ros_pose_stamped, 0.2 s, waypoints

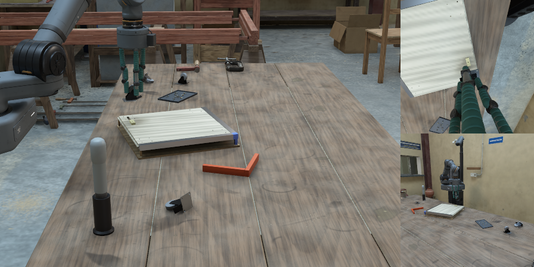R 391 468 151, -1 -1 -100, -68 -73 2, 37. Base. Camera 586 -1400 649, 1 94 -33, 100 -1 -1
pose: {position: {x: 0.3912, y: 0.4683, z: 0.1511}, orientation: {x: 0.930, y: -0.368, z: -0.003, w: 0.008}}
gripper: {position: 0.0375}
base: {forward: 0.0000, left: 0.0000, turn_left: 0.000}

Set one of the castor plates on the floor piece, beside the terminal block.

pose: {position: {x: 0.3868, y: 0.4931, z: 0.1360}, orientation: {x: 0.933, y: -0.359, z: -0.005, w: 0.003}}
gripper: {position: 0.0290}
